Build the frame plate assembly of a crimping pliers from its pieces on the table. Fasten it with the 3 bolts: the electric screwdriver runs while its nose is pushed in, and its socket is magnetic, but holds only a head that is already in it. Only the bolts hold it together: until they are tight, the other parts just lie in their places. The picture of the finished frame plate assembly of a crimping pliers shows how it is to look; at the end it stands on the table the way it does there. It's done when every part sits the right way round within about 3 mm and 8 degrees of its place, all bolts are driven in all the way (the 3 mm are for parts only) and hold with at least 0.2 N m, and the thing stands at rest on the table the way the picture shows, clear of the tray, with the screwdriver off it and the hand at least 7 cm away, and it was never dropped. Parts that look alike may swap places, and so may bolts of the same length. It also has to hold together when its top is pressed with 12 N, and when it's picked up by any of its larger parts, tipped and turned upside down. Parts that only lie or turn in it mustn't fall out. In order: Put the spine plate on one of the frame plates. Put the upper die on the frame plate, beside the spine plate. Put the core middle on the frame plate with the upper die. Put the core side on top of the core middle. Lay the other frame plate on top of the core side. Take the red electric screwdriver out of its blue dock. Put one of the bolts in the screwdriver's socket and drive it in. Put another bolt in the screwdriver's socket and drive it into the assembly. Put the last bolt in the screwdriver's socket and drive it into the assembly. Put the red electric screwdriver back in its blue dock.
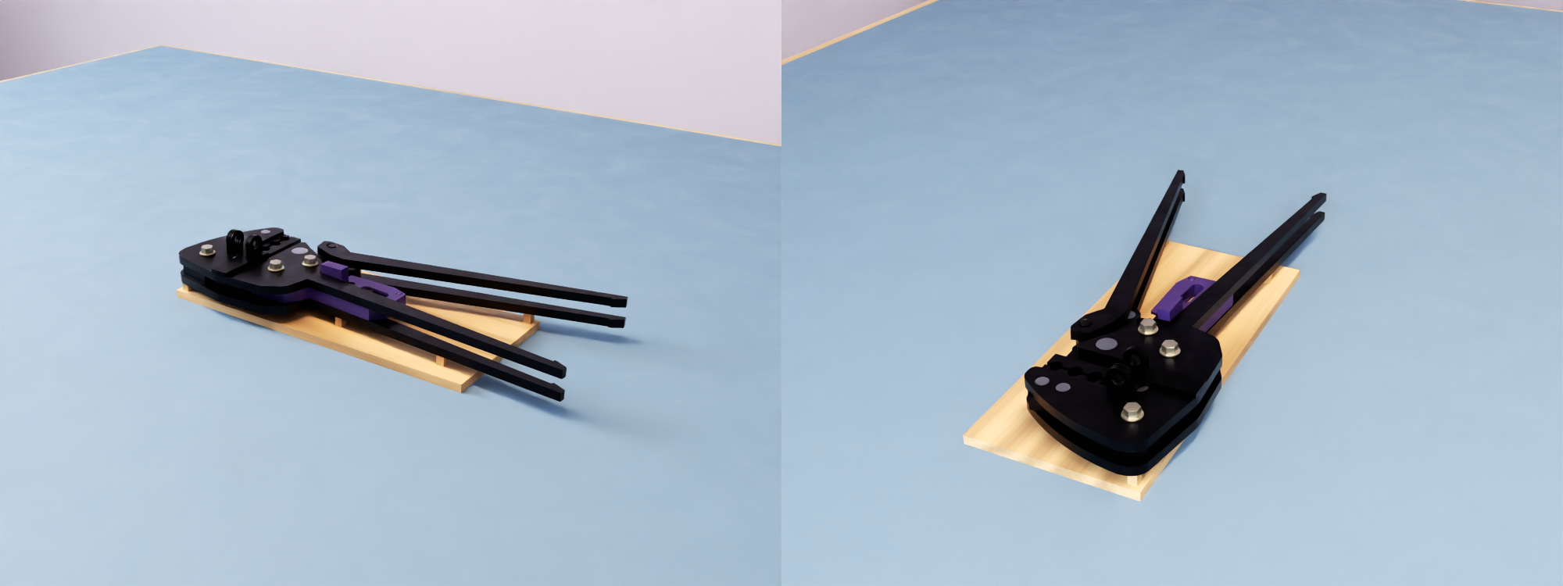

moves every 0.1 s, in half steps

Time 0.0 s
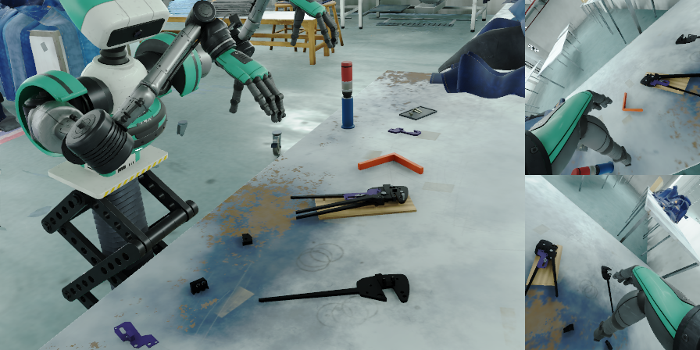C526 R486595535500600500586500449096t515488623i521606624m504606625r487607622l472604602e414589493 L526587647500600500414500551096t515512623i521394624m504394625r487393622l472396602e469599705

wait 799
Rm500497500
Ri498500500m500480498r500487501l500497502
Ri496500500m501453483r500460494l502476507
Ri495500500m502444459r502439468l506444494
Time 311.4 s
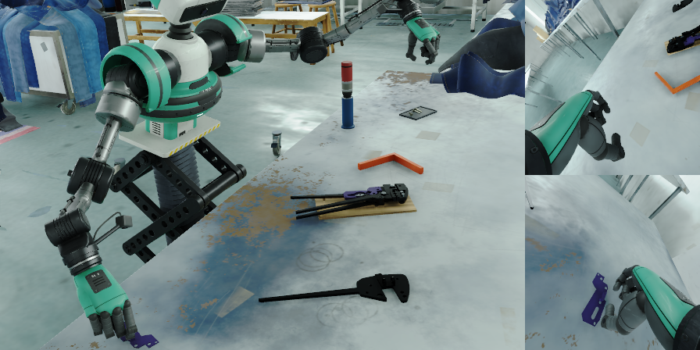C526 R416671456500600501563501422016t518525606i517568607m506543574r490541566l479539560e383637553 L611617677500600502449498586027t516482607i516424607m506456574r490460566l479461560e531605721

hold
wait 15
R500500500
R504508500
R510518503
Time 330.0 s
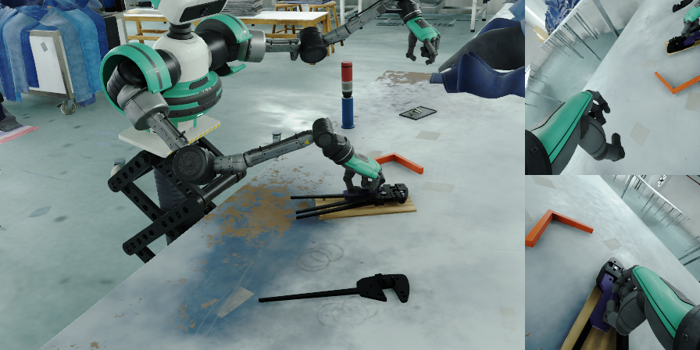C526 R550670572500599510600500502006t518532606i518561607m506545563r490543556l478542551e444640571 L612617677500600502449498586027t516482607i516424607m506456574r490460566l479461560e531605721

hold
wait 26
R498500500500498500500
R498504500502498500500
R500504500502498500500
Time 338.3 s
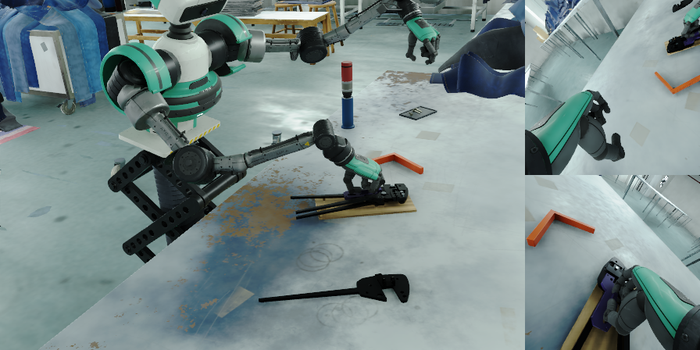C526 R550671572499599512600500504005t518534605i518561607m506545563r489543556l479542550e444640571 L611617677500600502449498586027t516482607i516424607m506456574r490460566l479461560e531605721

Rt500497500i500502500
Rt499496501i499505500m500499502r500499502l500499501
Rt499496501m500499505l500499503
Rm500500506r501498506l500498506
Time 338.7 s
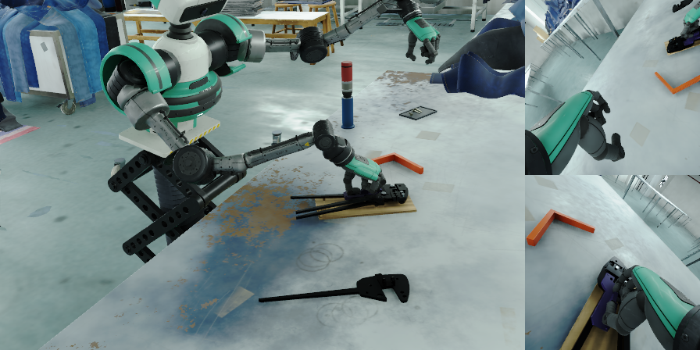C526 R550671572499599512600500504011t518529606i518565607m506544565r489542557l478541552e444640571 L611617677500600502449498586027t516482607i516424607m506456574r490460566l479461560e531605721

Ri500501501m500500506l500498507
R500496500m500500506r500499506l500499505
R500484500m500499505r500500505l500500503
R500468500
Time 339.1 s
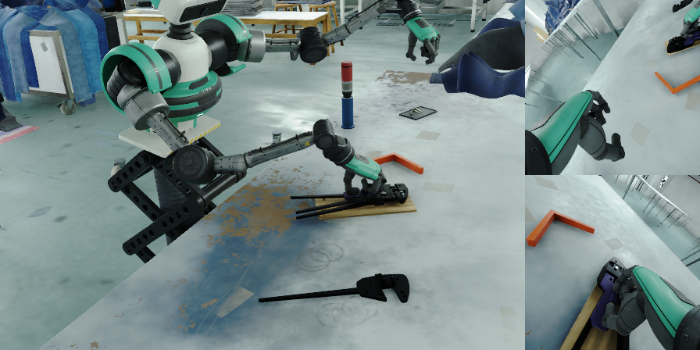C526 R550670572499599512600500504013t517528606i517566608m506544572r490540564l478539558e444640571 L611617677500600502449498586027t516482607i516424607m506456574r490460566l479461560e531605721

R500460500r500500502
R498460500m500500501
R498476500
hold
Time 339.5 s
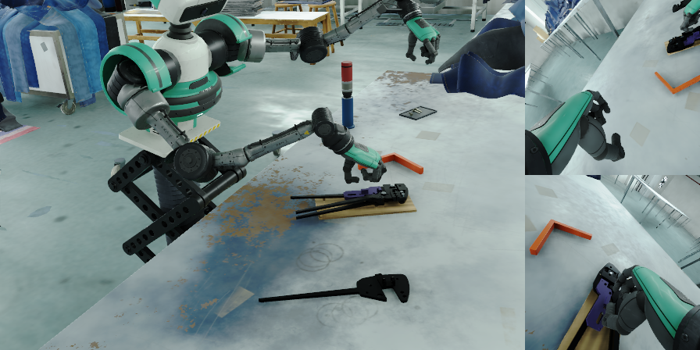C526 R550663572499599512600500504012t517528606i518566608m506543574r490540566l478539559e445638570 L611617677500600502449498586027t516482607i516424607m506456574r490460566l479461560e531605721

hold
hold
hold
hold
R500498500
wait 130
R500488500
R498474498
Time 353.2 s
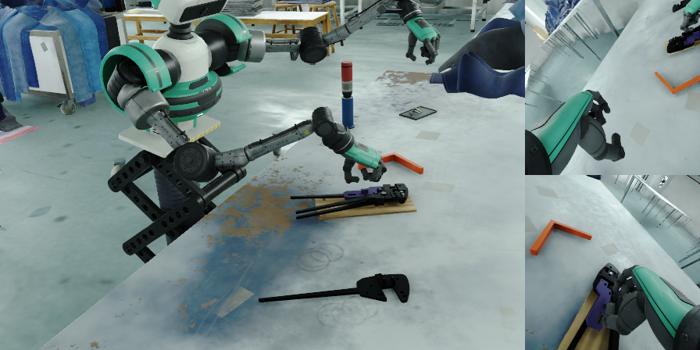C526 R550662572499599512600500504012t517528606i518566608m506543574r490540566l478539559e446637569 L611617677500600502449498586027t516482607i516424607m506456574r490460566l479461560e531605721

R488462483
R470460460
R460462443
R459466437
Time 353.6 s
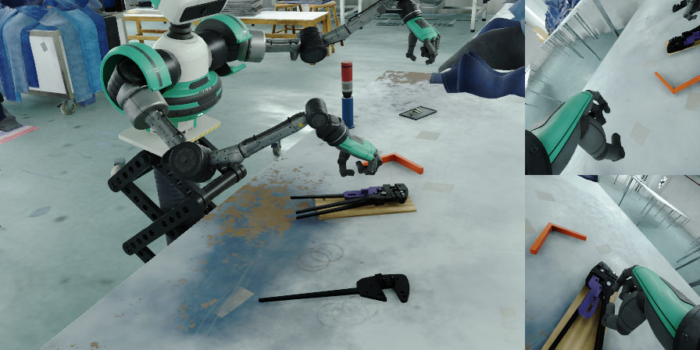C526 R545654565500599512600500504012t517528606i518566608m506543574r490540566l478539559e443636565 L611617677500600502449498586027t516482607i516424607m506456574r490460566l479461560e531605721

R462472441
R468474448
R473480459
R479484469
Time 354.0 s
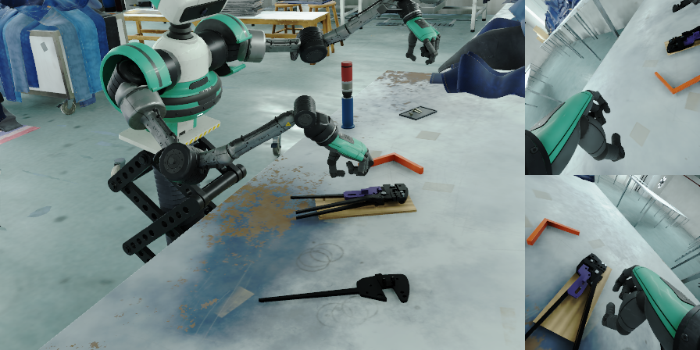C526 R538649554500599512600500504012t517528606i518566608m506543574r490540566l478539559e439634560 L611617677500600502449498586027t516482607i516424607m506456574r490460566l479461560e531605721

R486492482
R495496493
hold
hold
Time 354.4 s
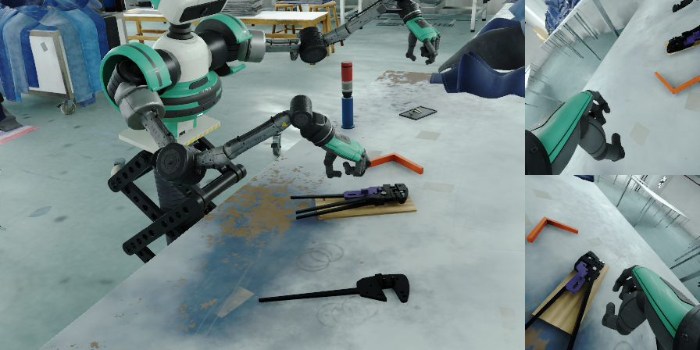C526 R536648551499599512600500504012t517528606i518566608m506543574r490540566l478539559e438633559 L611617677500600502449498586027t516482607i516424607m506456574r490460566l479461560e531605721

hold
hold
B500496500
B500489500
B500480500
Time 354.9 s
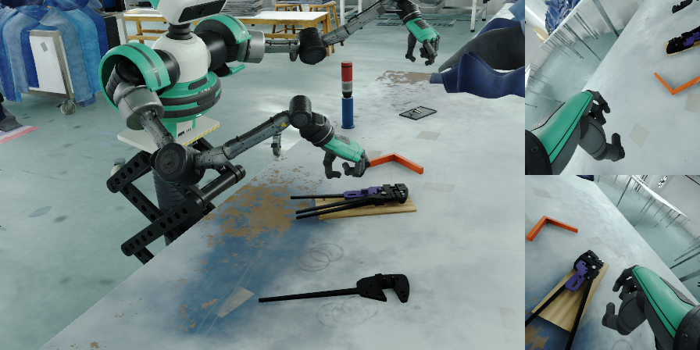C526 R535647550499599511600501504012t517528606i518566608m506543574r490540566l478539559e437633557 L610617675500600502449498586027t516482607i516424607m506456574r490460566l479461560e530605720

B500472500
B500464500
B501456500
B501449500
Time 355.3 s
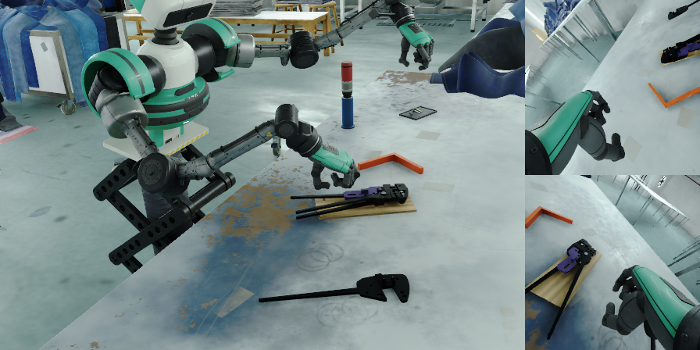C526 R526647535499599511600500504012t517528606i518566608m506543574r490540566l478539559e429633545 L601617661500600502449498586027t516482607i516424607m506456574r490460566l479461560e522605707

B501444500
B500439500
B500434500
B500431501
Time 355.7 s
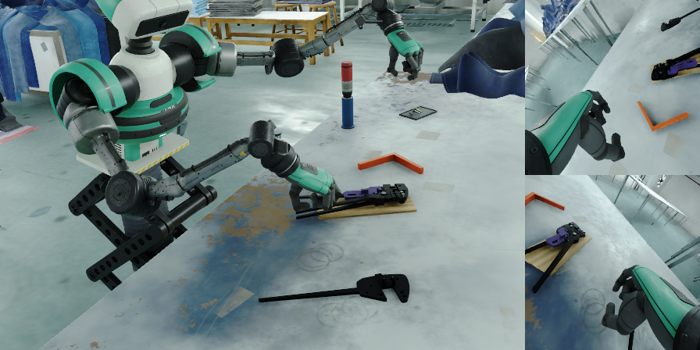C526 R512647512499599512600500504012t517528606i518566608m506543574r490540566l478539559e415633523 L587617638500600502449498586027t516482607i516424607m506456574r490460566l479461560e509605685

B501429501
B501428500
B501428500
B501430500
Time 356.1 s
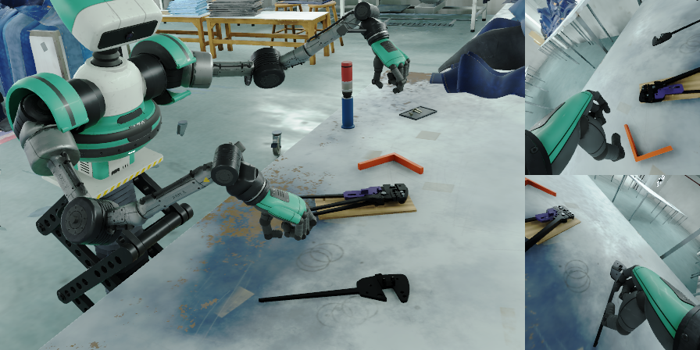C526 R496648486499599512600500504012t517528606i518566608m506543574r490540566l478539559e400633497 L571617612500600503449498586027t516482607i516424607m506456574r490460566l479461560e493605659

B500433500
B500436500
B500440500
B501446500
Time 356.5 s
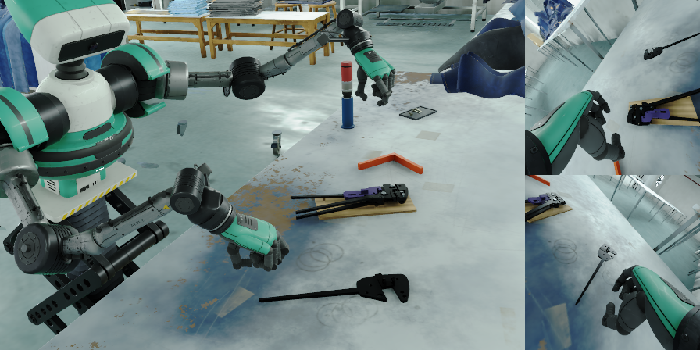C526 R482648464499599512600500504012t517528606i518566608m506543574r490540566l478539559e385633474 L557617589500600503449498586027t516482607i516424607m506456574r490460566l479461560e479605636

B501453500
B501460500
B500468500
B500476500
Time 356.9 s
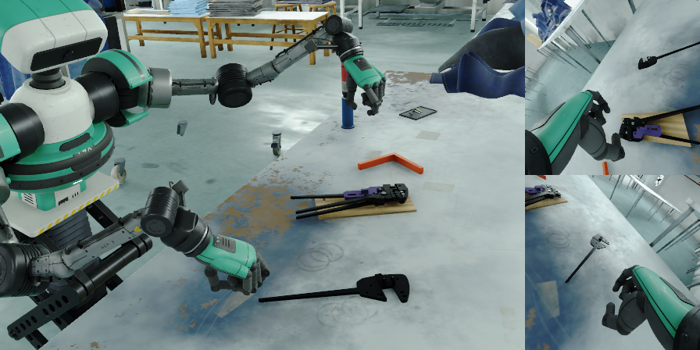C526 R474648450499599512600500504012t517528606i518566608m506543574r490540566l478539559e376633459 L549617575500600503449498586027t516482607i516424607m506456574r490460566l479461560e470605621

B500484500
hold
hold
hold
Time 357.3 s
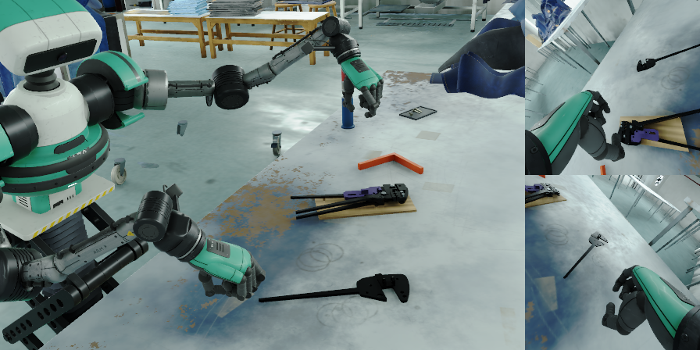C526 R473648448499599512600500504012t517528606i518566608m506543574r490540566l478539559e374633455 L548617573500600503449498586027t516482607i516424607m506456574r490460566l479461560e467605618

hold
hold
hold
hold
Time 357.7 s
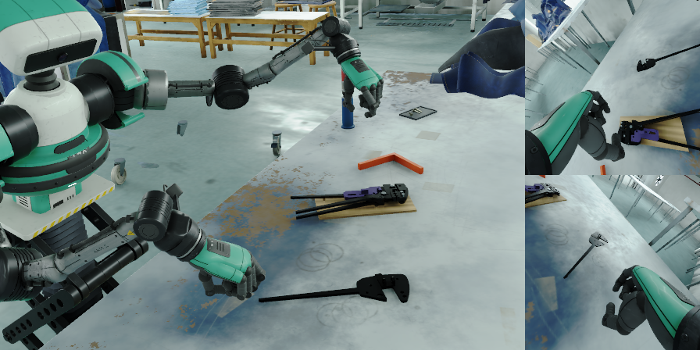C526 R473648448499599512600500504012t517528606i518566608m506543574r490540566l478539559e374633455 L548617573500600503449498586027t516482607i516424607m506456574r490460566l479461560e467605618

hold
hold
hold
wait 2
R500498500 L500498500
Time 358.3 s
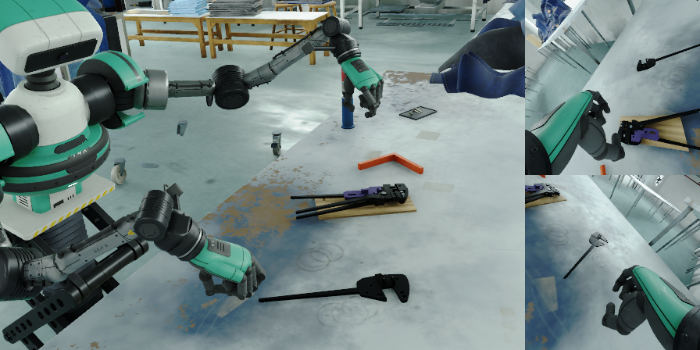C526 R473648448499599512600500504012t517528606i518566608m506543574r490540566l478539559e374633455 L548617573500600502449498586027t516482607i516424607m506456574r490460566l479461560e468605618

R500496500 L500496500
Re505510494 Le504508498
Re507520491 Le508516499
R500500500e509528489 L500500502e510522497
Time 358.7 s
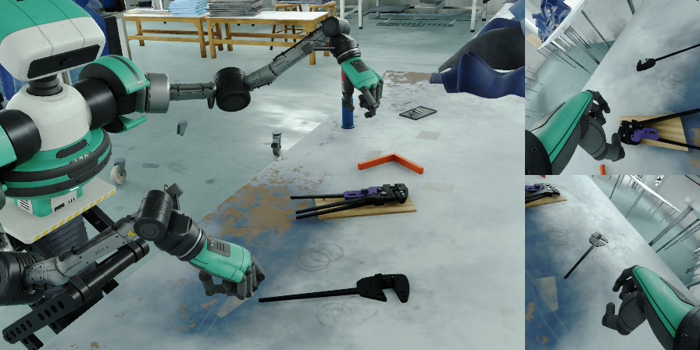C526 R473648448499599512600500504012t517528606i518566608m506543574r490540566l478539559e375635454 L548617573500600503449498586027t516482607i516424607m506456574r490460566l479461560e468607617

R500494500e514526487 L500494500e513522495
Re516530486 L498494500e515526494
R498494500e518534484 Le517528492
Re522536484 Le517528490
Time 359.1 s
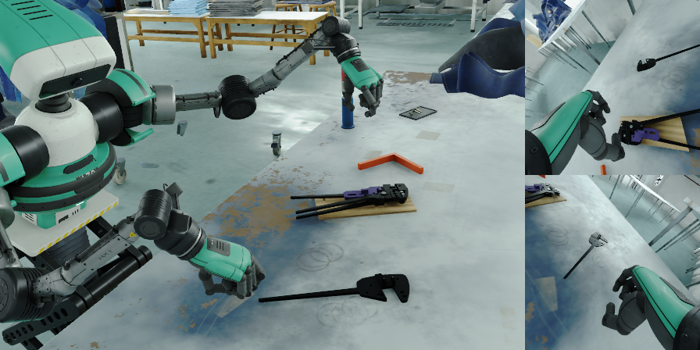C526 R473647448499599512600500504012t517528606i518566608m506543574r490540566l478539559e378642451 L548617573500600502449498586027t516482607i516424607m506456574r490460566l479461560e471612616

Re522536484 Le517528488
R500498502e522534484 Le517528488
Re522532484 Le518526486
R500498500e522530486 L498498502e516524488
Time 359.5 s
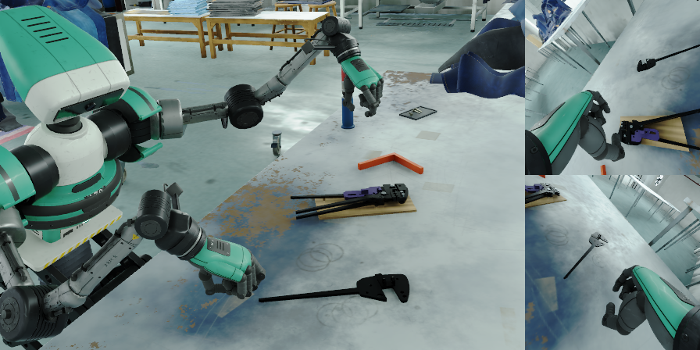C526 R473647448499599512600500504012t517528606i518566608m506543574r490540566l478539559e383650448 L548616573500600502449498586027t516482607i516424607m506456574r490460566l479461560e475618614

R500500500e521526488 L500500500e514520487
Re517522490 L500502500e511516489
hold
R500500500e509512495 Le505508494
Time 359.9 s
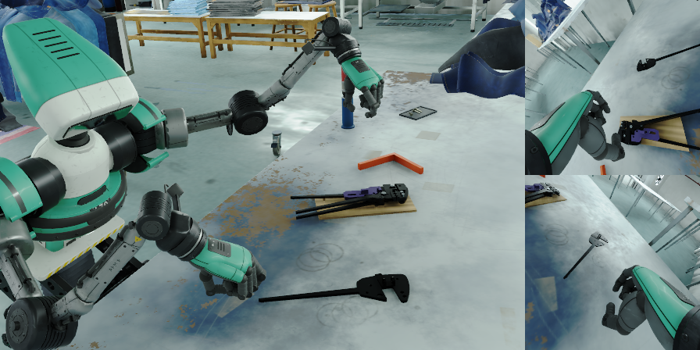C526 R473647448499599512600500504012t517528606i518566608m506543574r490540566l478539559e386654446 L548616573500600502449498586027t516482607i516424607m506456574r490460566l479461560e478622612

hold
hold
hold
hold
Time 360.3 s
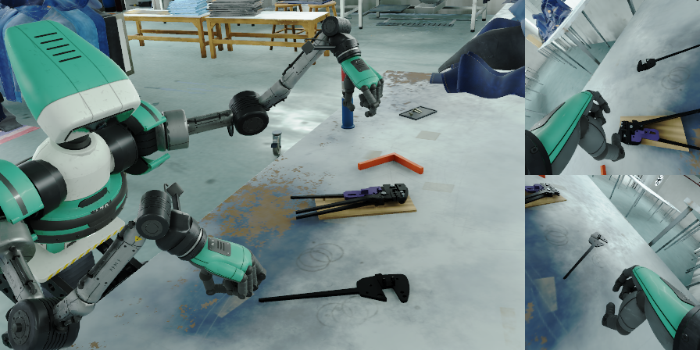C526 R473647448499599512600500504012t517528606i518566608m506543574r490540566l478539559e387655446 L548616573500600502449498586027t516482607i516424607m506456574r490460566l479461560e478622611

hold
hold
hold
Li500500501
Lt500502505i499496507
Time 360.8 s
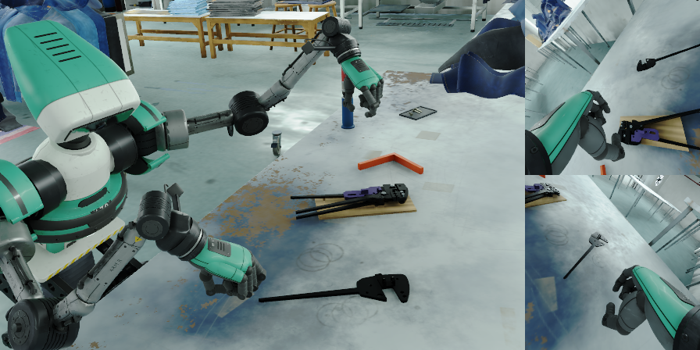C526 R473648448499599512600500504012t517528606i518566608m506543574r490540566l478539559e387655446 L548617573500600502449498586027t516482607i516424608m506456574r490460566l479461560e478623611

Lt502510513i498486515
Lt502521516i499477515
Lt498526511i500479509
Lt498520503
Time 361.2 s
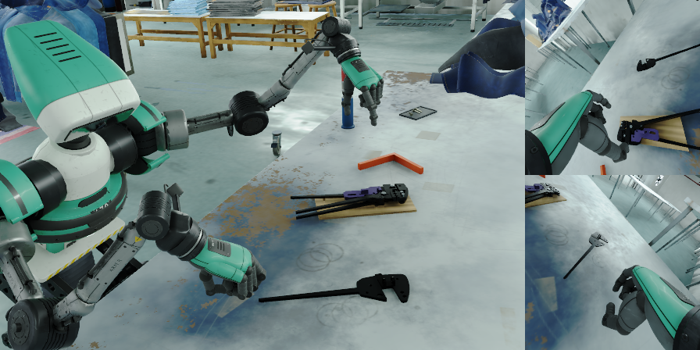C526 R473648448499599512600500504012t517528606i518566608m506543574r490540566l478539559e387655446 L548617573500600502449498586058t518502624i514400625m506456574r490460566l479461560e478623611

Lt498510499i501494499
hold
hold
Lt499501500
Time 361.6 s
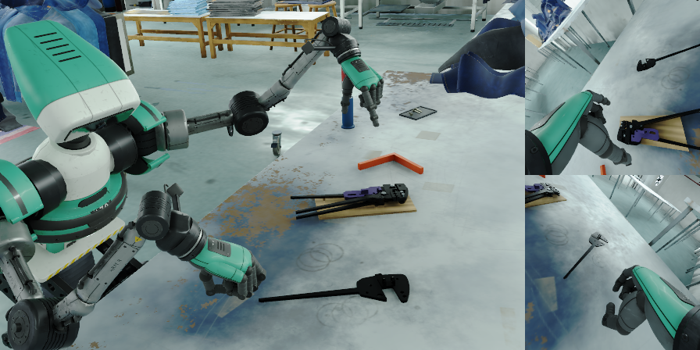C526 R473648448499599512600500504012t517528606i518566608m506543574r490540566l478539559e387655446 L548617573500600502449498586071t516512623i515395624m506456574r490460566l479461560e478623611

hold
hold
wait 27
L496498500t501497501i500505502
L485494494500496502500t501495502
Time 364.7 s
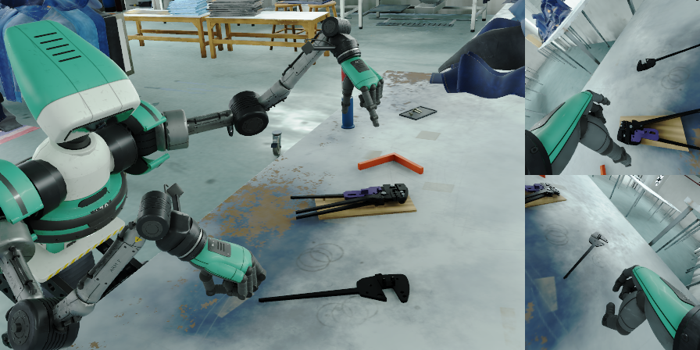C526 R473648448499599512600500504012t517528606i518566608m506543574r490540566l478539559e387655446 L548617573500600502449498586071t515512623i515395624m506456574r490460566l479461560e478623611

L467488486500490502500t500496501
L444478475500486504500t500496501i500503501e494512521
L427472467499482506500t500490502i500509502m500500499r500500499l500500499e490500535
L416470458499476508500t500483503i500516503m500500497r500500497l501500497e487488541
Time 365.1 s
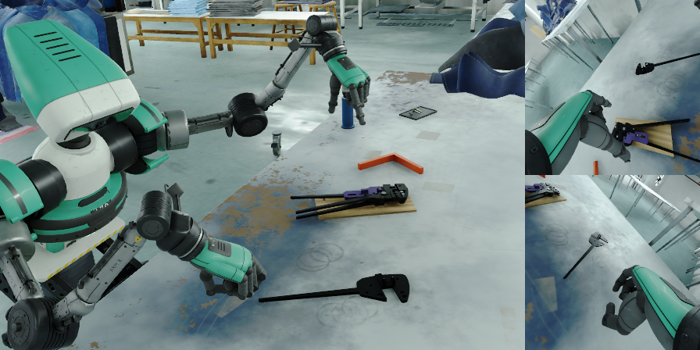C526 R473647448499599512600500504012t517528606i518566608m506543574r490540566l478539559e387655446 L537613568498600502441497581061t515506625i515402626m506456574r490460565l479461559e477624616

L415476450499470510500t500477503i500522503e488484533
L422484439497466510500t501469500i501531500m500500497r500500497l501499497e492480519
L433492432497464508500t501470497i502530497m500500497r500500497l501500497e500482502
R498500500 L446500429495464507500t502473494i503527493m500500497l500500498
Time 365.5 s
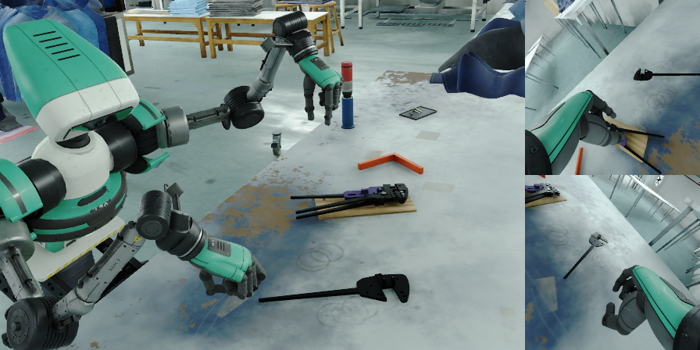C526 R473647448499599512600500504012t517528606i518566608m506543574r490540566l478539559e387655446 L520609556492600500424494564011t516472627i516436628m506456570r490460562l479461556e475621620

L458508427493464507500t499497498i499499498m500500502r500499504l500500504e509492477
L468510424491462505500t499506500i498492500m500500505r500499504l499499504e507486475
L475518423492462503500t499515501i498484502m500500502r500499504
L485530420490464501500t500511500i499490500m500500502r500500502l500500501
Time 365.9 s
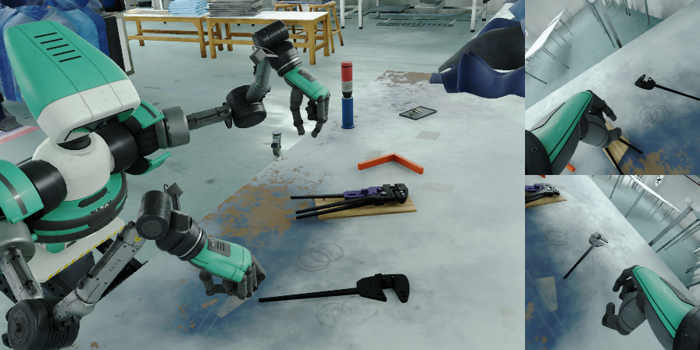C526 R473647448499599512600500504012t517528606i518566608m506543574r490540566l478539559e387655446 L513612540490599492409494541009t515470625i516436625m506456573r490459565l479460559e477619614

L497540417488464501500i499493500m500500502
L507546418486466500500m500500502
L515552419484468498500
L523558422482470496500e506522462
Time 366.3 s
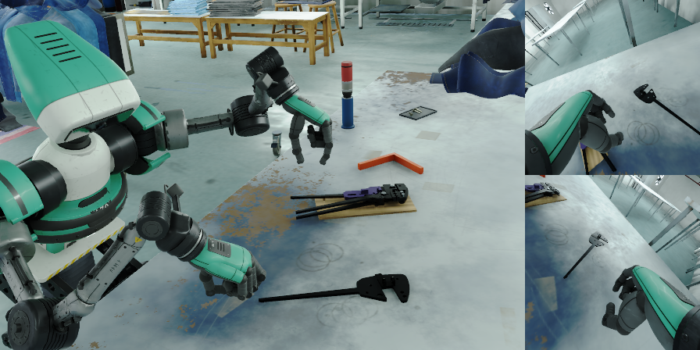C526 R473648448499599512600500504012t517528606i518566608m506543574r490540566l478539559e387655446 L515622522493598480402497518019t515477624i515429625m506456574r490460566l479461559e479623604

L531564427482472496500
L540568434482476498500
L546568437482480498500
L551570443484484498500
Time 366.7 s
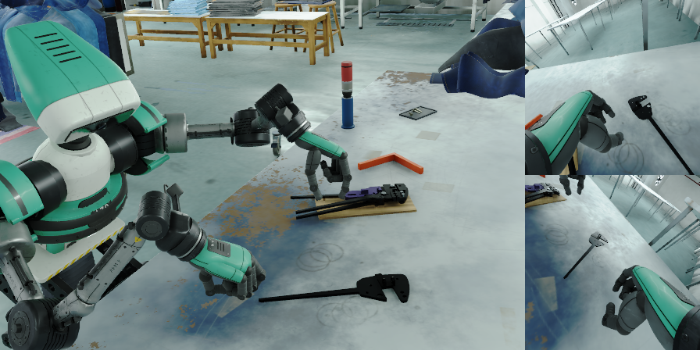C526 R473648448499599512600500504012t517528606i518566608m506543574r490540566l478539559e387655446 L523636506499595468400499500019t515477624i515429625m506456574r490459566l479461559e480629597

L556570448484486498500
L566570455486486498500
L569568462488488497500
L568564468488490497500
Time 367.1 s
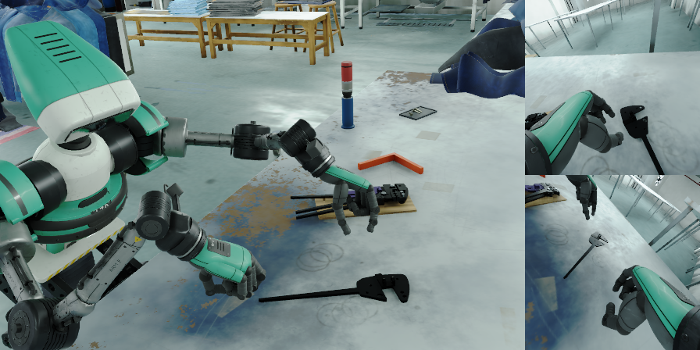C526 R473648448499599512600500504012t517528606i518566608m506543574r490540566l478539559e387655446 L536650496503591459400499491019t515477624i515429625m506456574r490459566l479461559e479636589

L562564473490492497500
L548562481492496499500
L532558488494498499500
L517548496496498498500
